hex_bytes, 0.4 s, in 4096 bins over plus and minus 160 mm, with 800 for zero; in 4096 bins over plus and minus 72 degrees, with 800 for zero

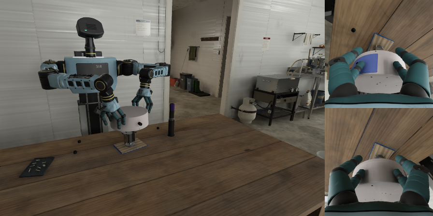R -235 371 904, 11 97 22, -87 -1 48, 70, tips 19 -43 131, 19 43 131, -19 43 132, -19 -42 131. L -120 368 1117, -13 97 -22, 88 0 -48, 70, tips 19 43 131, 19 -43 131, -19 -43 131, -19 43 131. Base. Camera 1320, 1 30 95, 100 -2 0

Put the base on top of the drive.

86C7FD9308008008006048008008008008008008007FC7F2800800800856808937800800800608800800800800800800800800800800800800800800800
